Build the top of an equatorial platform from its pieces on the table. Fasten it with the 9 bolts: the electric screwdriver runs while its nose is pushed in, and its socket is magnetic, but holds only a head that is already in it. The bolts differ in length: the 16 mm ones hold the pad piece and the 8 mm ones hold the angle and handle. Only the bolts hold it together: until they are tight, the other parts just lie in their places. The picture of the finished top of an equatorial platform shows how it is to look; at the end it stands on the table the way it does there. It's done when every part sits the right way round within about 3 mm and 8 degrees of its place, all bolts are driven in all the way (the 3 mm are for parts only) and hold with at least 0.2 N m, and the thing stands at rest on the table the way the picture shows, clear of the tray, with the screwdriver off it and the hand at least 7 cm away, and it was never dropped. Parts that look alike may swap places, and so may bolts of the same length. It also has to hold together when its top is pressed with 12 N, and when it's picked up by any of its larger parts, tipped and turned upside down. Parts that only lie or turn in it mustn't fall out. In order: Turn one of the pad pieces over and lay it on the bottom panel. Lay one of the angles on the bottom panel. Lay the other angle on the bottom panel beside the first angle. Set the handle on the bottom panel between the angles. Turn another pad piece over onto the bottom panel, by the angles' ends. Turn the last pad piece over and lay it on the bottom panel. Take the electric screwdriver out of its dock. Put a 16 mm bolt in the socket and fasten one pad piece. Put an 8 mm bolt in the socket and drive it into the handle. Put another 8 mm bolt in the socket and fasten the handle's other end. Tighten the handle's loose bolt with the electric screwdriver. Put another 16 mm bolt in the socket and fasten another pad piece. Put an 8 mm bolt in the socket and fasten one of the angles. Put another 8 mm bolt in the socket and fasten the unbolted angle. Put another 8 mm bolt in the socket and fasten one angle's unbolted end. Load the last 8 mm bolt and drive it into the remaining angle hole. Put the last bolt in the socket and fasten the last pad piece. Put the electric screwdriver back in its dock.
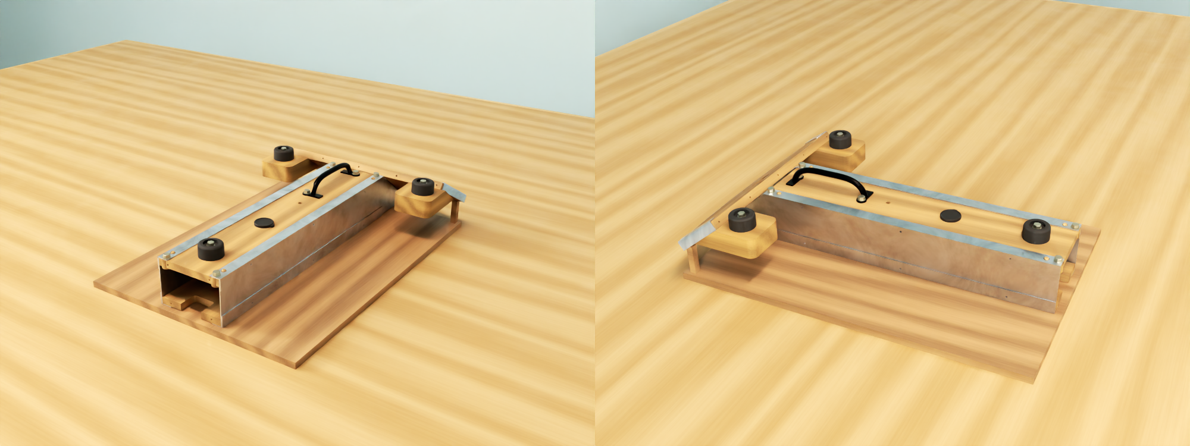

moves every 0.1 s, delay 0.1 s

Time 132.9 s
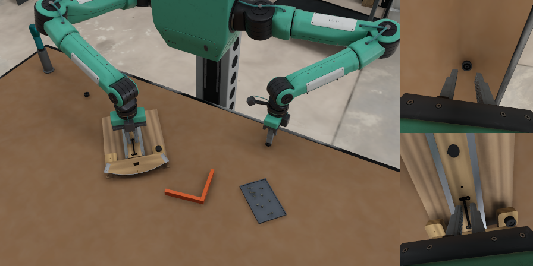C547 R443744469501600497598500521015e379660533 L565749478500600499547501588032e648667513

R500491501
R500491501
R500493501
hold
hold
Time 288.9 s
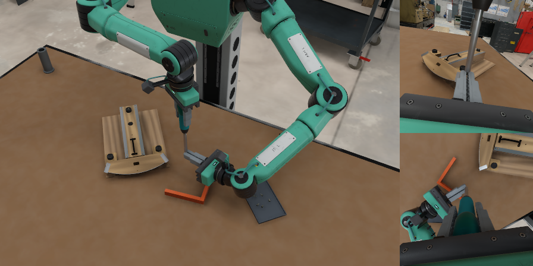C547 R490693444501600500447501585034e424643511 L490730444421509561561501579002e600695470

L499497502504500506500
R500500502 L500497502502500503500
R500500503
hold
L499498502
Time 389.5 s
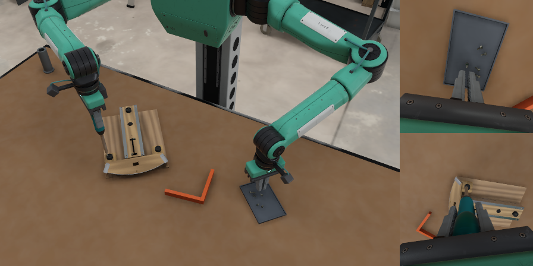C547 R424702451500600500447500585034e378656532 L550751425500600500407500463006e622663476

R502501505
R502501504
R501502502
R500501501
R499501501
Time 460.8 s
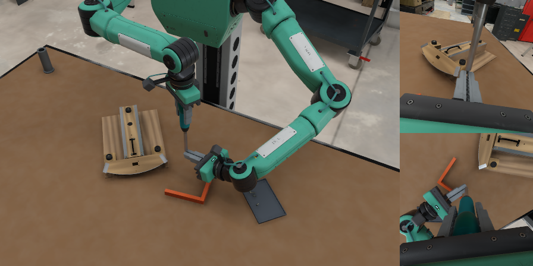C547 R490691444500600500447500585034e425646510 L490731444424525560562499579002e602693469

R499503502 L499497501500500501507
hold
hold
R500500502 L500497502501500501500
R500501503 L500497502503500504500
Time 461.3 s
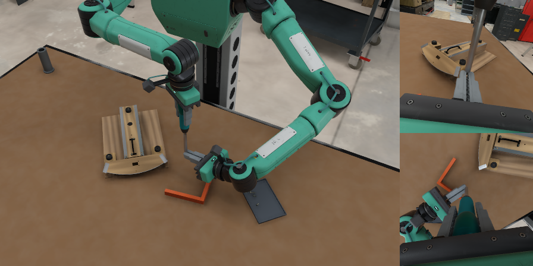C547 R490692444500600500447500585034e424647510 L490731444424524560562500579002e602693469

L499497502505500506500
L499497501505500507500
L499497501505500507500
L499497502506500507500
R500501501 L499498501506500507500
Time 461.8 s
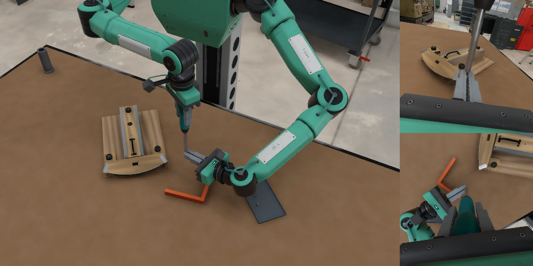C547 R490692444500600500447500585034e424647510 L490730445422513561562500579002e601697470

L499497502505500507500
L499497502504500506500
R500500502
hold
R500500502
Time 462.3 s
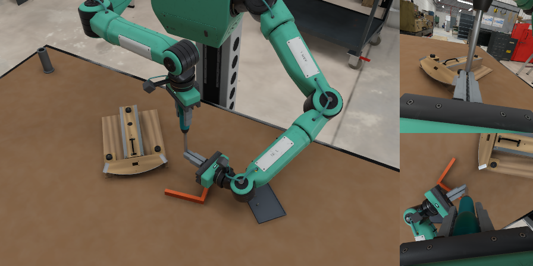C547 R490692444500600500447500585034e425647510 L490730445422501562562500578002e599701472

R500499502
R499498502
R500497502
R500497502
R500497502
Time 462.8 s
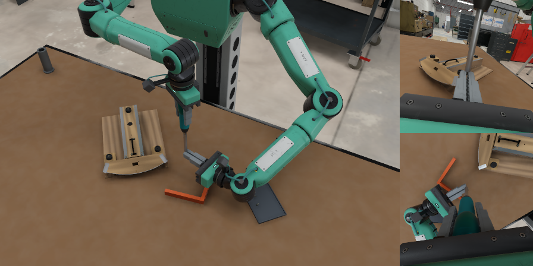C547 R490692444500600500447500585034e424647510 L490730445422500562562500578002e599701471

R500497502
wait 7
L499499501500499500500
hold
hold
hold
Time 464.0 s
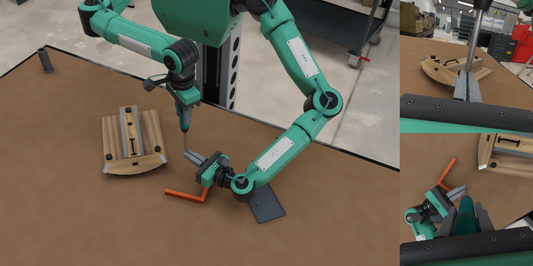C547 R490692444500600500447500585034e424646510 L490730445421500561561500579002e599701472

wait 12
L500500502500500500514
L500500502500500500510
L500499501
R499493501 L502499499
R499487502 L505499497
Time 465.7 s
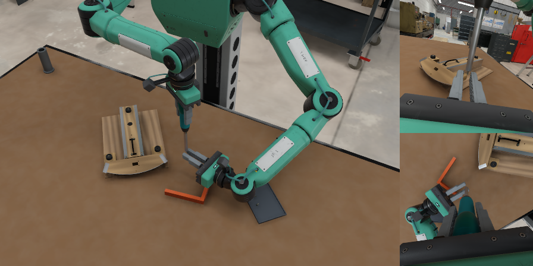C547 R490691444500600500447500585034e425646510 L490730445421499561561500579012e599701472

R494481508 L508498492
R487478516 L511498487500500499500
R479480526 L512499482500500496500
R474486535 L513500478501500492496
R471492540 L517501478502500485500
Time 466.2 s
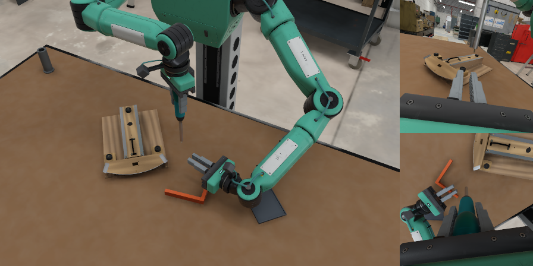C547 R485683450500600500447500585034e417642512 L495730438421501561561498579012e598700471

R470497541 L521502479502499479500
R470500542 L524504481502496473500e508472491
R469501543e459501522 L524505484503494469500
R469502542e460492525 L526505485503492467500
R470504541 L527506487502491467500
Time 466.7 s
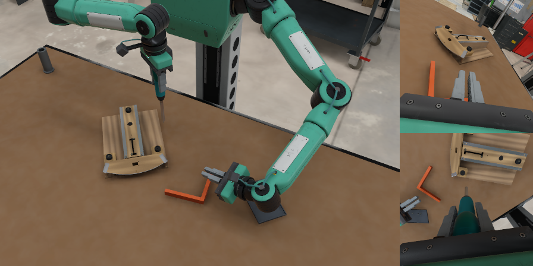C547 R469682471500600499447501585034e393643523 L506733427425531558550470581007e602688467

R472507541 L528507487501488468500
R473509540e468506527 L528508488501486469500
R473509539 L530507487500485470500
R472509540 L532507488499483470500
R472512540 L532507489497481471500
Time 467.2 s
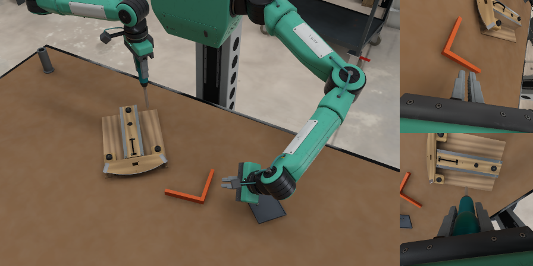C547 R454686492500600500447501585034e374643538 L522737419443569545506449586007e609675467

R473517540 L532508491496481472500
R476520537 L532510492495479474500
R479522533501500500500 L531511494493478475500
R483522526 L529513498492478476500
R488521519e489511518 L525514502491479479500
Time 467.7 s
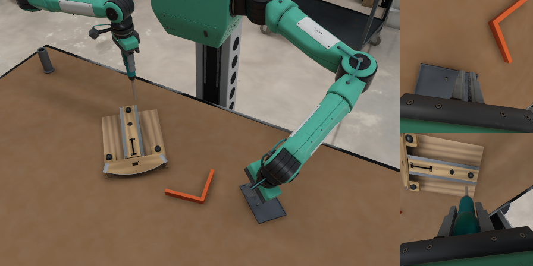C547 R441696511500600500447500585034e359650555 L539743414472594521451467581007e615668470

R493517512 L519514504491481483500
R496513508 L513512506492484486500
R498507504 L508509506494489490500
R499501502 L504506505495493494500
L502503503497496497500
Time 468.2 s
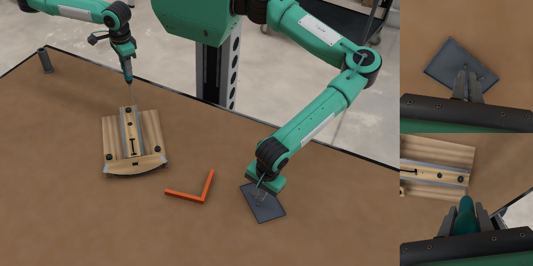C547 R437705517500600500447500585034e356655561 L549750415498600501421498562007e618666472

L500500502
hold
hold
hold
hold
hold
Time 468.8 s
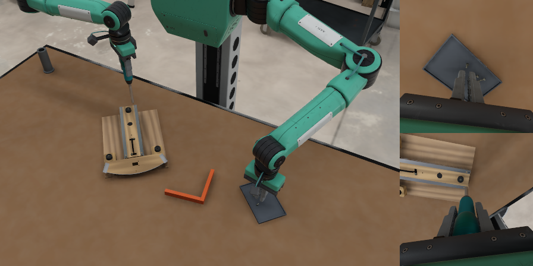C547 R437705517500600500447500585034e356655561 L549751416499600499420500560007e618666472

hold
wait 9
R501501502
R502503502
R502503502
R501503502
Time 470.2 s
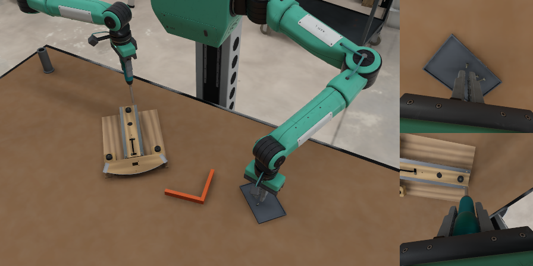C547 R438706517500600500447500585034e356655561 L549751416499600499420500560007e618666472

R501503503
R501502502
R500501501
R499501501
hold
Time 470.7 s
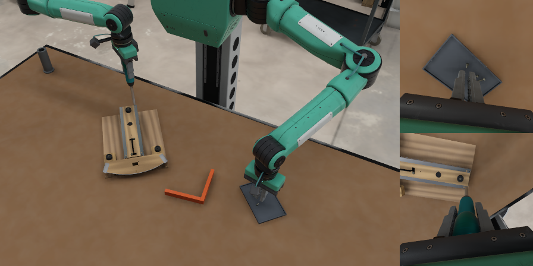C547 R438708517500600500447500585034e356656560 L549751416499600499420500560007e618666472

hold
hold
hold
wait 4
R500499502
R500502501
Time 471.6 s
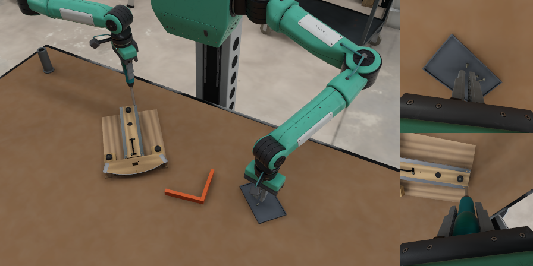C547 R438708517500600501447500585034e356657560 L549751416499600499420500560007e618666472

R500504501
R500504501
R500503501
hold
hold
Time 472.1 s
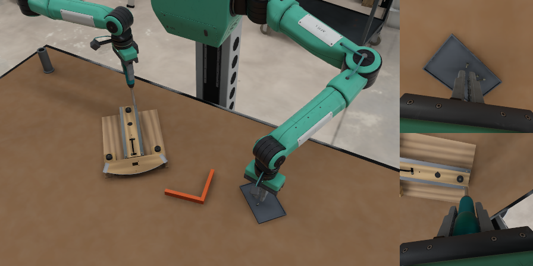C547 R438710517500600501447499585034e356658560 L549751416499600499420500560007e618666472

R500502502
R499502502
hold
hold
hold
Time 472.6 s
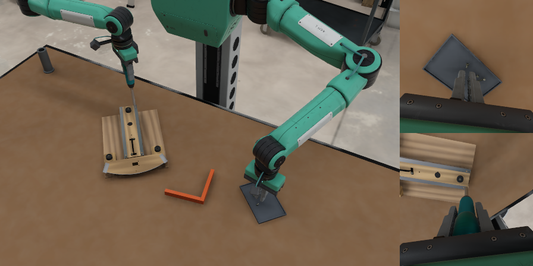C547 R438710517500600501447500585034e356658561 L549751416499600499420500560007e618666472

hold
R500502501
hold
hold
hold
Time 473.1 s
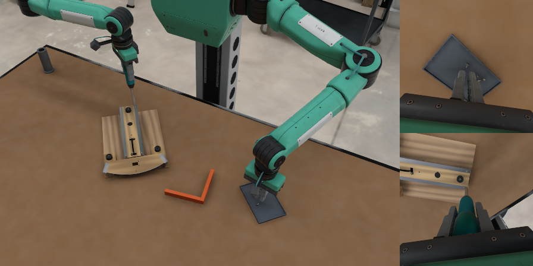C547 R438710517500600501447499585034e356658560 L549751416499600499420500560007e618666472

R500502502
hold
hold
hold
hold
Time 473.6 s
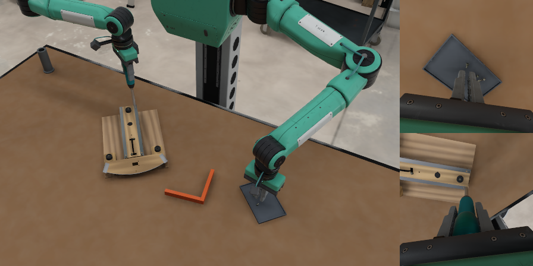C547 R438710517500600500447500585034e356658560 L549751416499600499420500560007e618666472

hold
R499502501
hold
hold
hold
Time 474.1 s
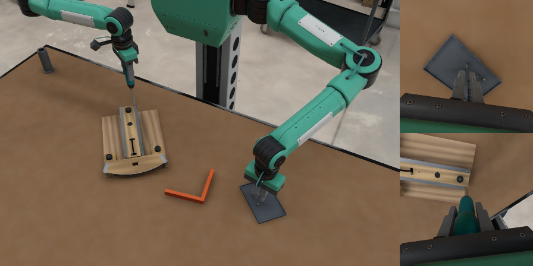C547 R438710517500600501447500585034e356658560 L549751416499600499420500560007e618666472

hold
hold
hold
R500502502
R500503502
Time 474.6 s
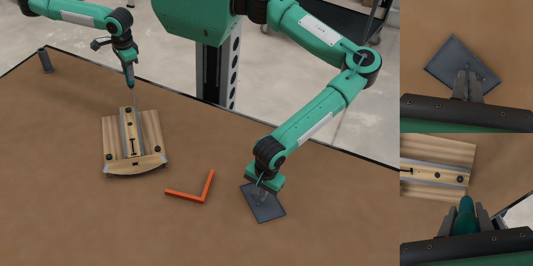C547 R438710517500600501447500585034e356658560 L549751416499600499420500560007e618666472

hold
hold
hold
hold
hold
